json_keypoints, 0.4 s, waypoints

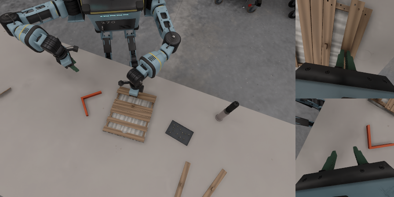R 428 -266 927, -7 23 -97, 96 30 0, 53. L 606 74 815, -1 1 -100, -91 41 1, 7. Base. Camera 1105 26 1811, -42 10 -90, 15 99 5
{"right": {"points": [436.9, -294.5, 1043.5, 393.4, -277.2, 927.3, 462.6, -255.8, 927.1]}, "left": {"points": [606.6, 73.0, 934.7, 593.6, 79.1, 814.8, 617.8, 68.1, 814.5]}, "base": [0.0, 0.0, 0.000]}

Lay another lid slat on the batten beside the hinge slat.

{"right": {"points": [436.6, -294.0, 1043.9, 393.2, -276.7, 927.6, 462.4, -255.3, 927.5]}, "left": {"points": [607.5, 73.2, 920.0, 597.3, 78.0, 800.1, 615.8, 69.7, 799.9]}, "base": [0.1, 0.2, 0.000]}
